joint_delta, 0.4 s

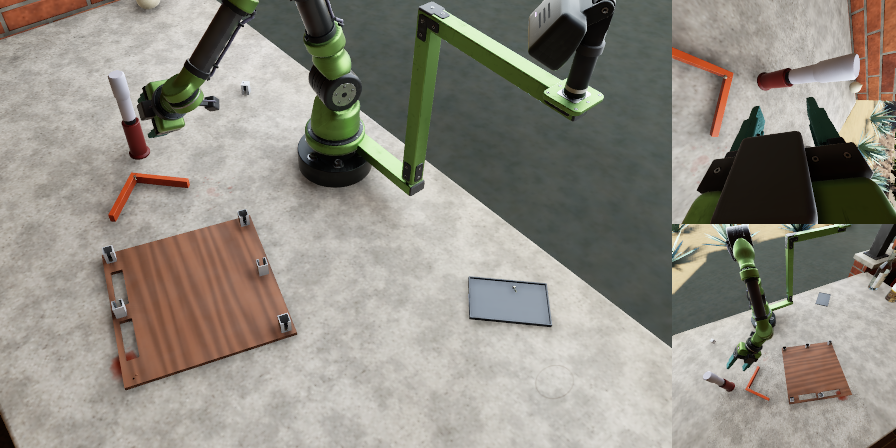R joints 12 11 3 128 -85 61 34, 322 -211 156, 8 -75 -66, -19 -66 72, 62. Camera 659 857 970, -41 -54 -74, -79 61 0

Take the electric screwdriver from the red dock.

R541454481494584418646500
